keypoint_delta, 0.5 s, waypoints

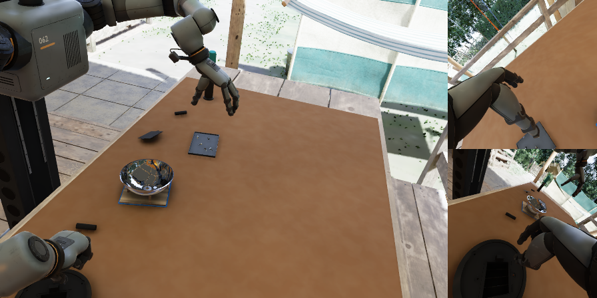R -255 643 482, -2 99 12, 23 -11 97, 10, tips 16 28 124, 25 65 125, 6 44 75, -13 40 67. L 18 488 973, 0 100 0, -96 0 29, 96, tips 17 13 122, 29 -106 123, 6 -107 125, -18 -107 121. Base. Camera 1478, 6 55 83, 99 -10 0

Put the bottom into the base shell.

R470529486t500501500i500499500m500500500r500500500 L500500500 B500500500
